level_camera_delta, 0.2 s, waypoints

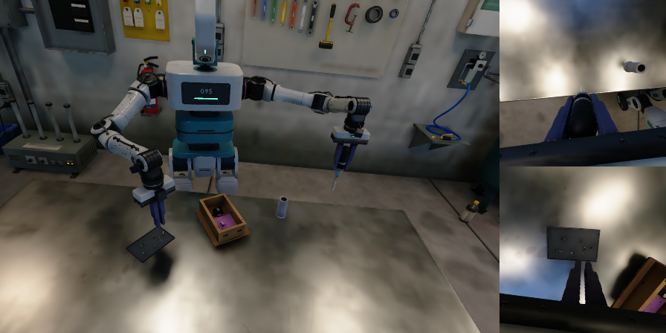R -254 748 715, 4 100 -3, 65 0 76, 8. L 422 596 936, 0 100 0, -100 0 -3, 34. Base. Camera 855, 5 56 83, 100 -9 0

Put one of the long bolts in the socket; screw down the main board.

R506525466502493503501 L500499500500500500490 B500500500
